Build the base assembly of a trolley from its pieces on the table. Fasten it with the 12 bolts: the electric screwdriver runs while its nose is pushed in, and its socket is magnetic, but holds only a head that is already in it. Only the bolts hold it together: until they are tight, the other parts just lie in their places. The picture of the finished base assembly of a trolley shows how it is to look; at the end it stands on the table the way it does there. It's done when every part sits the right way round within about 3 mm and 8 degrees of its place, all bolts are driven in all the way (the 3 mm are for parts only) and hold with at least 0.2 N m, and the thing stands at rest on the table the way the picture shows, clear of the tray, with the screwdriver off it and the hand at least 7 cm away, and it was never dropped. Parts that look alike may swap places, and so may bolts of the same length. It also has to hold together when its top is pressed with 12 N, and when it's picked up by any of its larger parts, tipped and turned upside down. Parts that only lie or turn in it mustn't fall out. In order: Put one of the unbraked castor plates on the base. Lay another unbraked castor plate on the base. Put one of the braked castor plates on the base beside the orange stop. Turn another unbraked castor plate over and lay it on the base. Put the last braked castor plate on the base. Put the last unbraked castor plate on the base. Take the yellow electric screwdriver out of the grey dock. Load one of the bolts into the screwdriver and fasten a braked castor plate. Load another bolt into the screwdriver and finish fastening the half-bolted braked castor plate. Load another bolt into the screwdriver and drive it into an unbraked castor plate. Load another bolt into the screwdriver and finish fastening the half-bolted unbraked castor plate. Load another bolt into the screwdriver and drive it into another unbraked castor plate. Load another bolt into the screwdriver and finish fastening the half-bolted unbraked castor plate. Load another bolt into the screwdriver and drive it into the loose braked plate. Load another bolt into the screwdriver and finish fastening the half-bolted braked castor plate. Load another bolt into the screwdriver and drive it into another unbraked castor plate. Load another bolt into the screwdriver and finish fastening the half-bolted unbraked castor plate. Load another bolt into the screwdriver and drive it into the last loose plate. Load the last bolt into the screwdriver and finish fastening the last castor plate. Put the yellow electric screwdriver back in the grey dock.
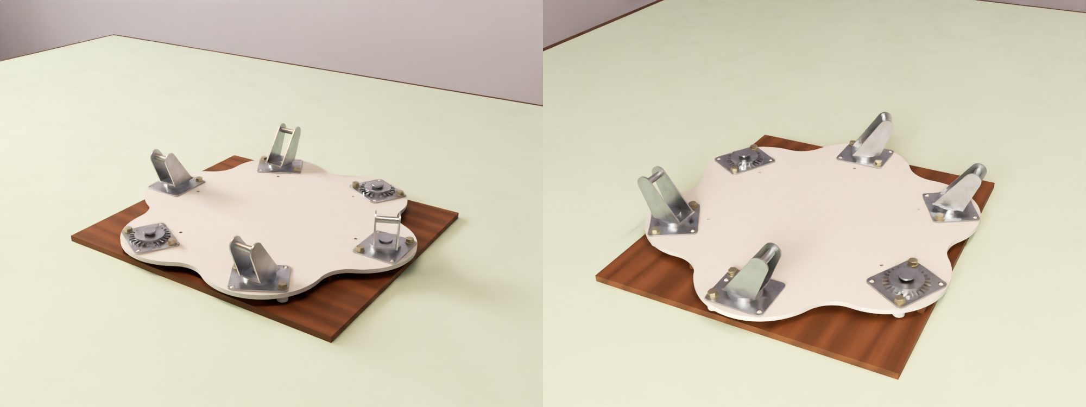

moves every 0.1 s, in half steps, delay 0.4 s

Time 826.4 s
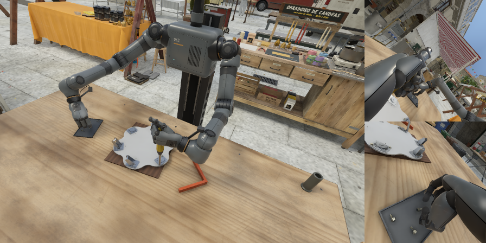C539 R393666430512599503550497414002t517533607i525560609m506544575r487540566e416611525 L485615390446487583582514555000t570407579i524463569m506465568r488468564e571627442

R499502498502492499500
R499502498502498501500
hold
hold
hold
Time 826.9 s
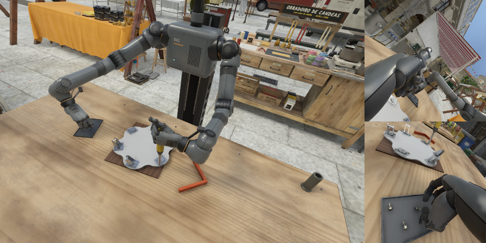C539 R393666429513599509573496432002t517533607i525560609m506544575r487540566e416604509 L485615390446487583582514555000t570407579i524463569m506465568r488468564e571627442

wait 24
R500504500
R501508504
R503510505
R501512504
R501512502
R502512501
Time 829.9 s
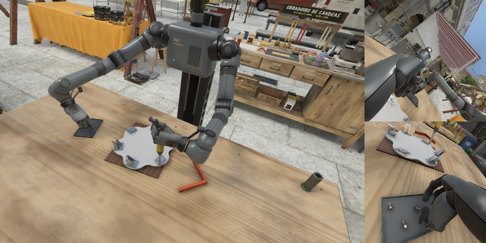C539 R393667429513599509573497432002t517533607i525560609m506544575r487540566e416604509 L485615390446487583582514555000t570407579i524463569m506465568r488468564e571627442

R501510498
R499510498
R501508498
R501508498
R501508498
